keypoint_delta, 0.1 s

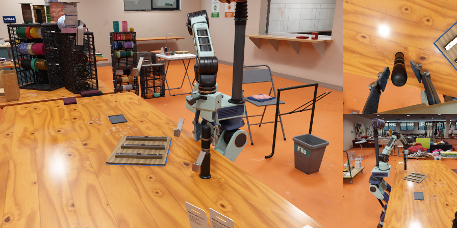R 127 453 1077, 0 100 0, -82 0 58, 66. Base. Camera 620, -1 31 95, 100 2 0

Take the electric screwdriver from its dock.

R500502500504500497496500503 B500500500
